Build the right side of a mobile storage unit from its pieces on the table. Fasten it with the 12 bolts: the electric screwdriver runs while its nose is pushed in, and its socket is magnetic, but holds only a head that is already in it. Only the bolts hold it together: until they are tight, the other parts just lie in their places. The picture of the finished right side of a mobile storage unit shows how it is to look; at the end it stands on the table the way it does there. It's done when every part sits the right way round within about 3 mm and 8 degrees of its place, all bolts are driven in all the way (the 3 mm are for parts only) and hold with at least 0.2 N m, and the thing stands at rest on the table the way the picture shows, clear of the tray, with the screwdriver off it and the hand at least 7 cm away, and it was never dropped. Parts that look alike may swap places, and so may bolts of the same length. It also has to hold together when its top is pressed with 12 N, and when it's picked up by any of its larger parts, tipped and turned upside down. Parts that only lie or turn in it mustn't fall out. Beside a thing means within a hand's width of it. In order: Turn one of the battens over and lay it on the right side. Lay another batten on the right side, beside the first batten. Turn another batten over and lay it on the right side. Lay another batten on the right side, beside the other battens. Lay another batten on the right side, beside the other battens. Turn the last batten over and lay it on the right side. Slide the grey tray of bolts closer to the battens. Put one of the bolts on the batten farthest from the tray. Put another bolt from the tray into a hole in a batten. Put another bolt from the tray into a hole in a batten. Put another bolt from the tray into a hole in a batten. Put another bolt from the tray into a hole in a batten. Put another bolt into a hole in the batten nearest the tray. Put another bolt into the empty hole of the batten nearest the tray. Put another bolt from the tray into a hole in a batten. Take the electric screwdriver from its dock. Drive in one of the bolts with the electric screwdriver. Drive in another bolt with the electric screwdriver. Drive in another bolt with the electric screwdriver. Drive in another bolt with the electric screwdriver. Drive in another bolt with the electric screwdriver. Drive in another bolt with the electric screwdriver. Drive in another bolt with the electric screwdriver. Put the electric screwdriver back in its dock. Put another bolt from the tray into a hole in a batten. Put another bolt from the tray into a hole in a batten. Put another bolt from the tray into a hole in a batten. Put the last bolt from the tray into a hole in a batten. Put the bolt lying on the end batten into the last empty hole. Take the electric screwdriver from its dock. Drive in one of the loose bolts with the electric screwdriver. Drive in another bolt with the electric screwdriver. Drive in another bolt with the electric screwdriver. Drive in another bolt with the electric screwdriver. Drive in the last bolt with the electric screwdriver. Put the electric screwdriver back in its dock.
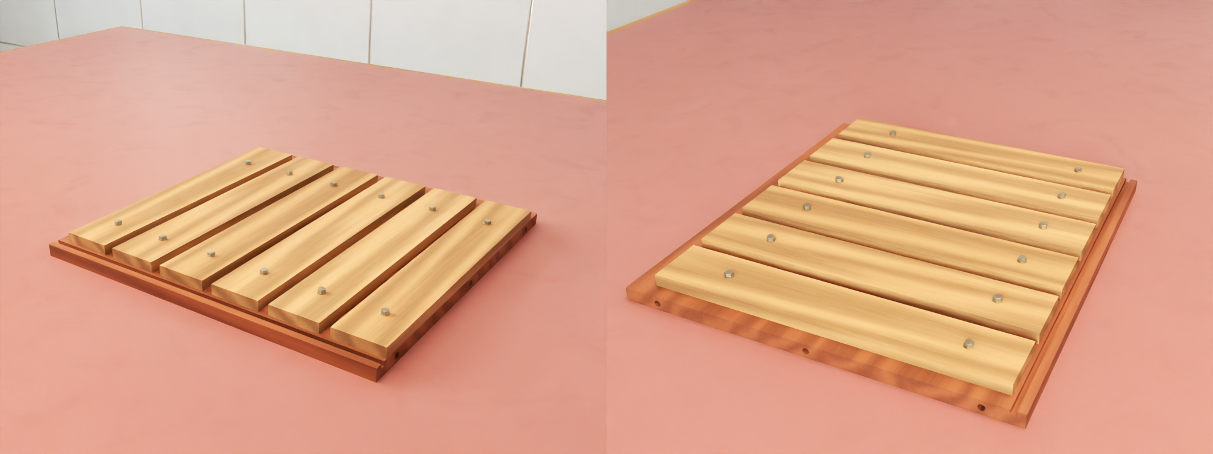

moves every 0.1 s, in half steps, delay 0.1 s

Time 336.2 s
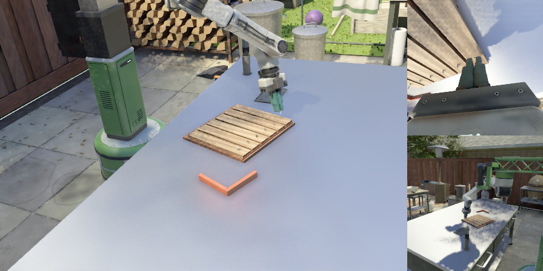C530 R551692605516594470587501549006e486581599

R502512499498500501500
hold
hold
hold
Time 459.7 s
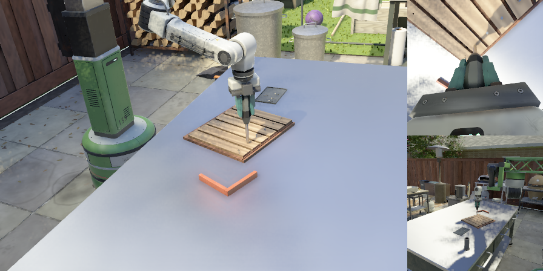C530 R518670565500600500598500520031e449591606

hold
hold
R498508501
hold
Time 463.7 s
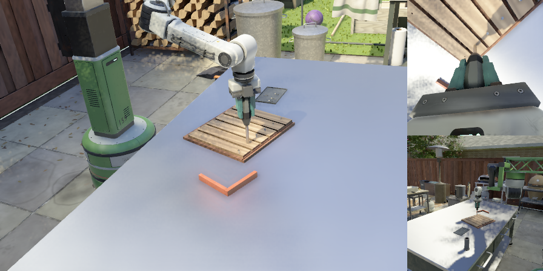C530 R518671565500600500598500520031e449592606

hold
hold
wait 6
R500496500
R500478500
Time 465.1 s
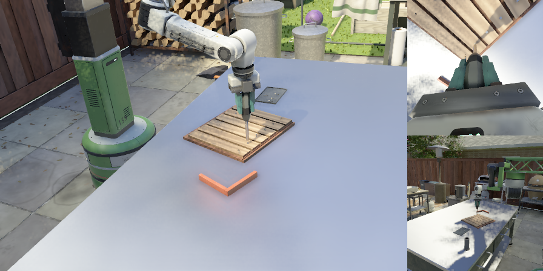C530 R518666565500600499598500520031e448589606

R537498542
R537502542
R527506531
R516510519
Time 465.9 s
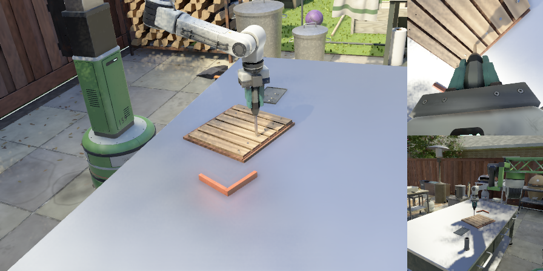C530 R527668575500600500598500520031e453589606

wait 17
R500498500
R500500500
R500502500
R500502500
R500500500
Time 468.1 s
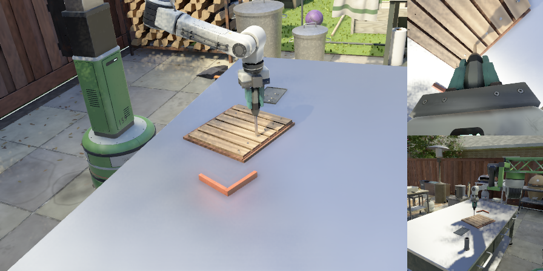C530 R527668575500600500598500520031e453589606

R500500500
R499500498
R500502500
R498504501
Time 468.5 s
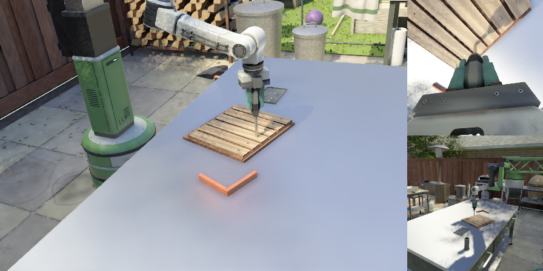C530 R527669574500600500598500520031e453590606

R498506501
R500510500
R500512500
R500512500
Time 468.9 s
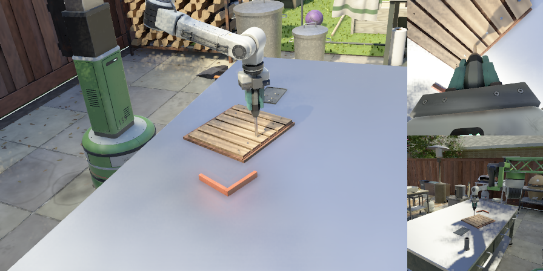C530 R527670574500600500598500520031e453590606

hold
hold
hold
hold
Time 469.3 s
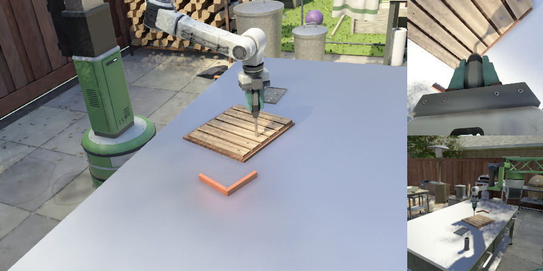C530 R527670574500600500598500520031e453590606

hold
hold
R498508501
hold
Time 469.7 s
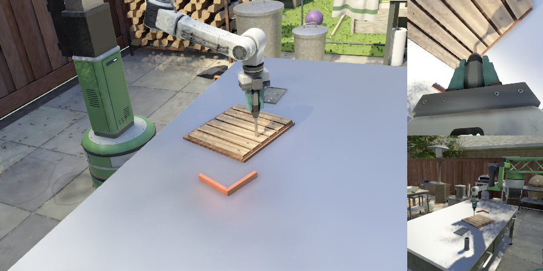C530 R527670574500600500598500520031e453590606

hold
hold
R500508500
hold
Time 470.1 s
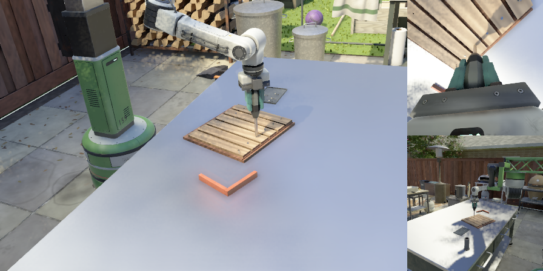C530 R526670574500600499598500520031e453591606

hold
R498508501
hold
hold
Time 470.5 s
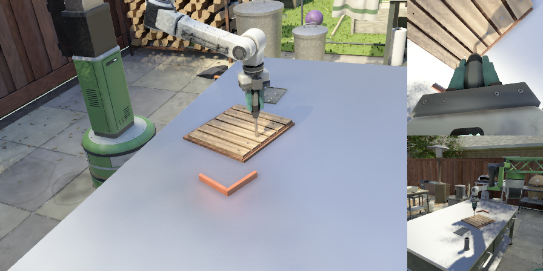C530 R526670574500600499598500520031e453591606

R500508500
hold
hold
R498508501
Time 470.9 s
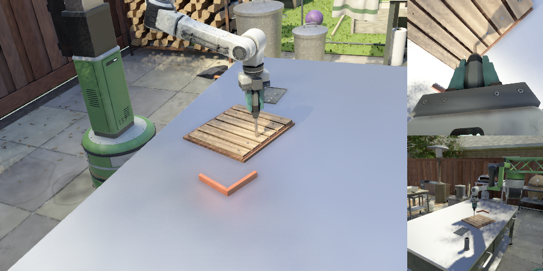C530 R527670574500600500598500520031e453591606

hold
hold
R500508500
R500510500
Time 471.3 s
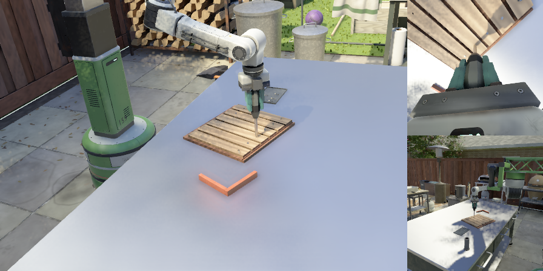C530 R526670574500600500598500520031e453591606

hold
hold
hold
hold
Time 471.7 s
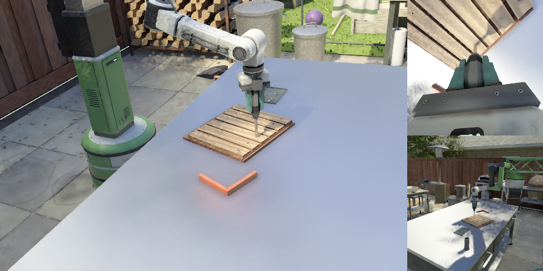C530 R527671574500600500598500520031e453591606

hold
hold
hold
hold
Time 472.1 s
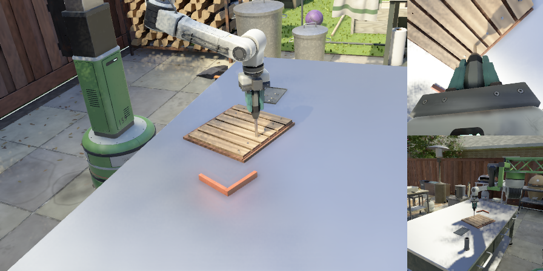C530 R527671574500600500598500520031e453591606

R498508501
hold
R498510501
hold
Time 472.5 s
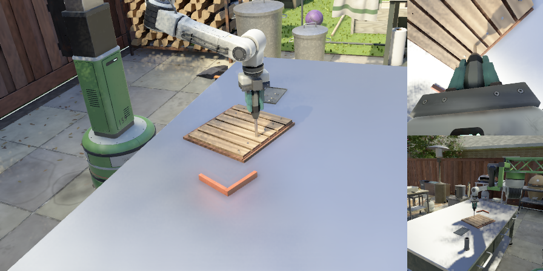C530 R526671574500600499598500520031e453591606

hold
hold
hold
hold
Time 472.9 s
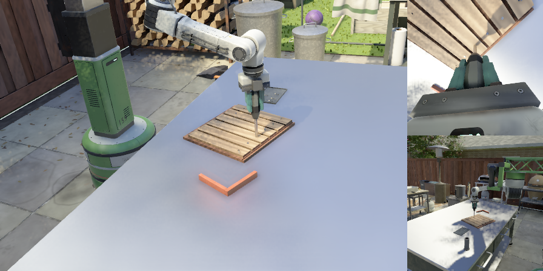C530 R526671574500600499598500520031e453591606

hold
hold
hold
hold
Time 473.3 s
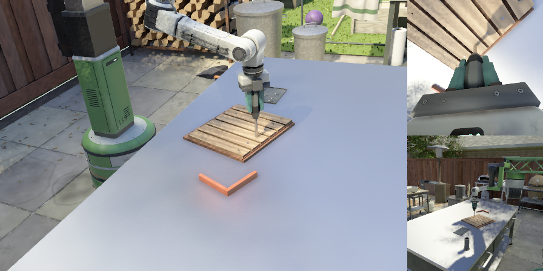C530 R526671574500600499598500520031e453591606

hold
R500510500
hold
hold
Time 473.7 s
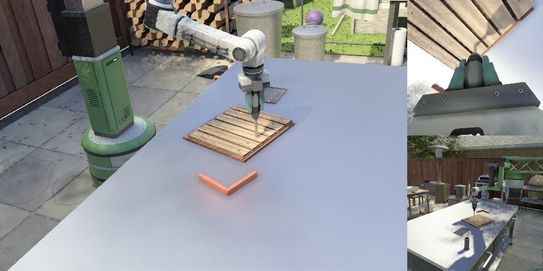C530 R527671574500600500598500520031e453591606

hold
hold
hold
hold
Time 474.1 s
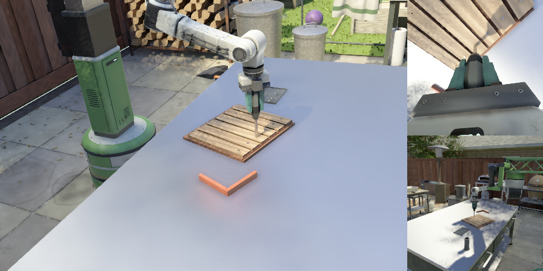C530 R527671574500600500598500520031e454591606

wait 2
R498506501
R498492501
R498474501
R500468500
R501466502
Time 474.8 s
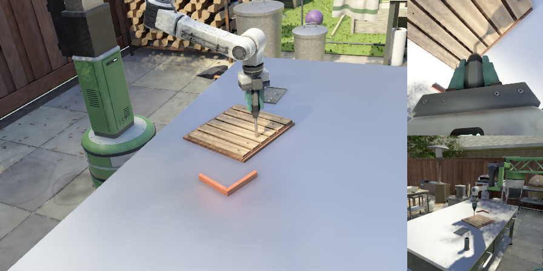C530 R526670574500600499598500520031e453590606

R513480516
R528492533
R539498541
R536502540
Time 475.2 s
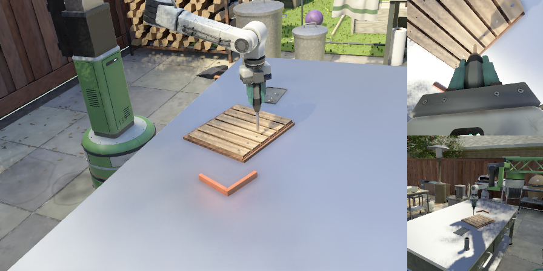C530 R529665578500600500598500520031e454587606

R525508528
R514512515
R505510506
hold
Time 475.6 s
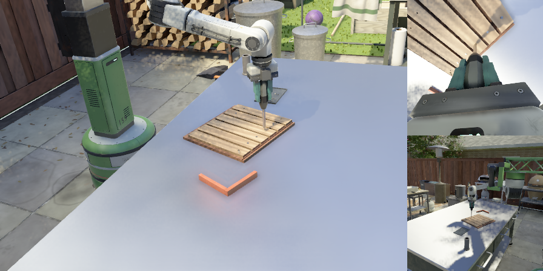C530 R535667583500600500598500520031e458588606

hold
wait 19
R500500500
R500502500
R500502500
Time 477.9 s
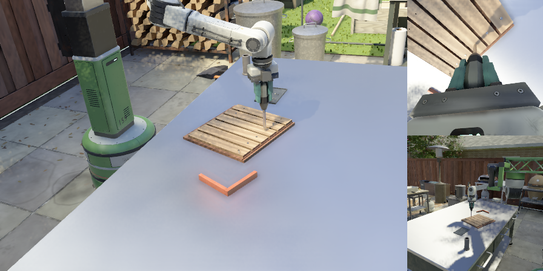C530 R535668584500600500598500520031e458589606

R500502500
hold
hold
R498504501
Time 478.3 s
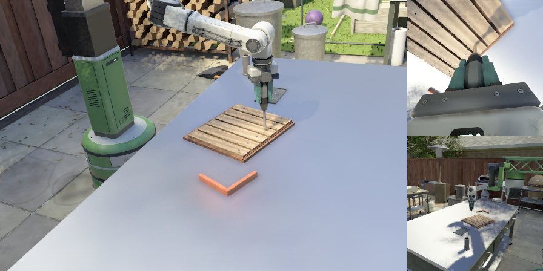C530 R535668584500600500598500520031e459589606

R498508501
R500510500
R500512500
R498514501
R498512501
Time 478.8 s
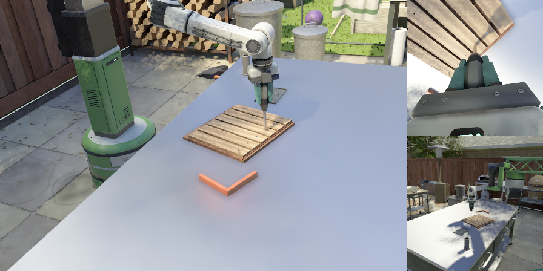C530 R535669584500600499598500520031e459590607

hold
hold
hold
hold
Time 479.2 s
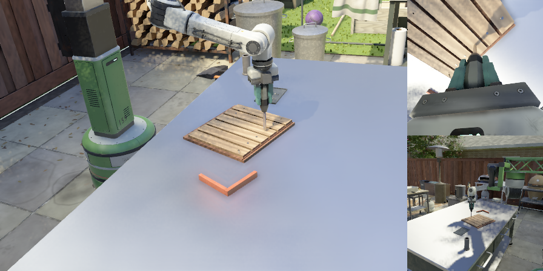C530 R535670584500600500598500520031e459590607

hold
hold
hold
R499508503
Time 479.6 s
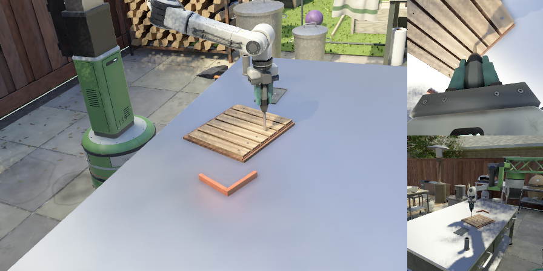C530 R535670584500600500598500520031e459590607

hold
R498508501
hold
hold
